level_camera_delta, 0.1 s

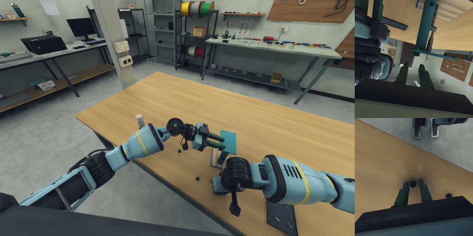R 189 587 149, 0 100 0, -100 0 -6, 26. L 185 421 287, 95 25 -20, 20 -1 98, 26. Base. Camera 602, 0 69 72, 100 0 0

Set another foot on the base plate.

R500500500500500500474 L500500500500500500500 B500500500
